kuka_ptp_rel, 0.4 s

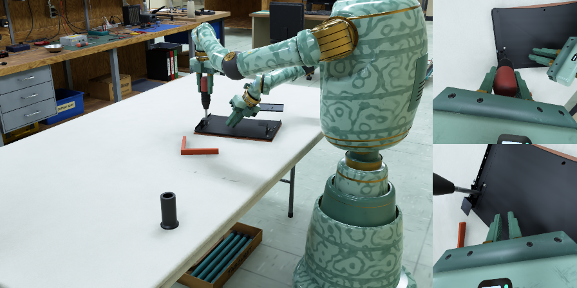R joints 61 5 -87 90 46 -96 -29, 500 63 36, 58 10 -81, -44 -79 -42, 15. L joints 77 7 -54 59 102 -132 -6, 601 87 163, 0 0 -100, -100 9 0, 36. Torso joints 296. Base. Camera -322 1530 648, 48 -79 -38, -86 -51 -2

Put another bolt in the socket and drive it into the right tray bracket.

R: GRIP(15.5)
L: GRIP(26.5)
